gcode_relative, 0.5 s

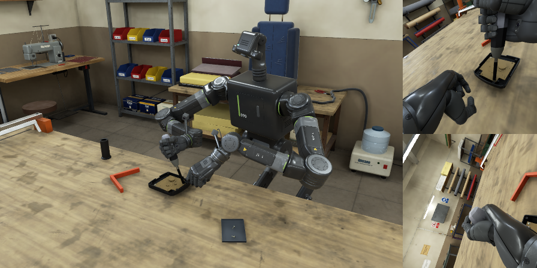R 566 -23 202, 63 73 27, 78 -60 -17, 0, tips 36 65 102, 20 37 69, 5 35 70, -9 30 66, -21 29 65. L 505 86 58, -9 -24 -97, -94 34 0, 3, tips 17 -34 107, 18 -60 108, 6 -43 74, -10 -40 66, -21 -40 60. Base. Camera 1239 922 734, -62 -69 -39, -74 67 -2

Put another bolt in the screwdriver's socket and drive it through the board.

T1 G91 G1 X-0.9 Y-1.0 Z29.9 A0.3 B0.4 C0.0 S0.0
T2 G91 G1 X0.0 Y0.0 Z0.0 A0.0 B0.0 C0.0 S2.0
